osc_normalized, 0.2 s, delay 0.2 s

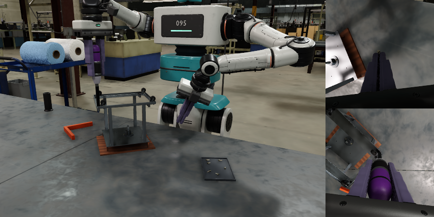R 573 -105 309, 1 1 -100, 99 -11 1, 32. L 335 99 103, -12 -46 -88, -45 81 -37, 2. Base. Camera 1268 562 459, -83 -48 -29, -50 86 0

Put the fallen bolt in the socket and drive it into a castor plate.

[0.000, 0.000, 0.000, 0.000, 0.000, 0.000, 0.64, 0.016, 0.004, 0.167, -0.259, 0.361, 0.227, 1.00, 0.000, 0.000, 0.000]
